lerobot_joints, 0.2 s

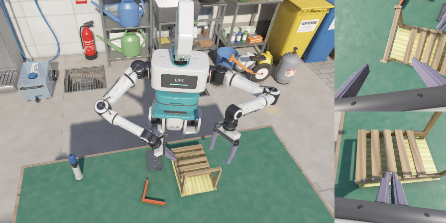R joints 61 39 -87 105 -95 47 -35, 399 2 90, -2 62 -78, 100 3 1, 6. L joints 92 59 -83 114 -95 83 2, 489 234 280, 29 -12 -95, -77 -62 -16, 116. Torso joints 409. Base. Camera 1306 -53 1395, -71 0 -71, -5 100 4
{"right_j1.pos": 60.8, "right_j2.pos": 39.4, "right_j3.pos": -87.3, "right_j4.pos": 104.6, "right_j5.pos": -95.0, "right_j6.pos": 46.6, "right_j7.pos": -35.1, "right_grip.pos": 5, "left_j1.pos": 92.3, "left_j2.pos": 58.9, "left_j3.pos": -82.7, "left_j4.pos": 113.5, "left_j5.pos": -95.3, "left_j6.pos": 82.6, "left_j7.pos": 2.2, "left_grip.pos": 90, "t1.pos": 408.6, "forward.pos": 0.0, "left.pos": 0.0, "turn_left.pos": 0.0}

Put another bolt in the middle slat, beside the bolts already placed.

{"right_j1.pos": 60.0, "right_j2.pos": 39.1, "right_j3.pos": -87.7, "right_j4.pos": 103.8, "right_j5.pos": -95.3, "right_j6.pos": 46.0, "right_j7.pos": -35.6, "right_grip.pos": 0, "left_j1.pos": 92.3, "left_j2.pos": 58.9, "left_j3.pos": -82.7, "left_j4.pos": 113.5, "left_j5.pos": -95.3, "left_j6.pos": 82.6, "left_j7.pos": 2.2, "left_grip.pos": 90, "t1.pos": 408.6, "forward.pos": -0.1, "left.pos": 0.0, "turn_left.pos": 0.0}
